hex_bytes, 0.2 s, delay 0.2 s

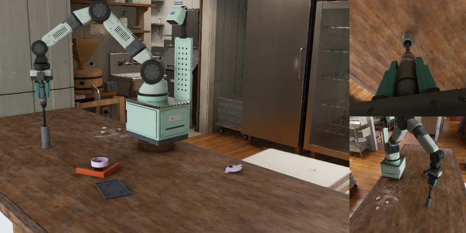R -625 335 1850, 0 100 1, 98 0 20, 31. Camera 597, 0 23 97, 100 -1 0

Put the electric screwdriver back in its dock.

7EE80997B7F87FA802FFF
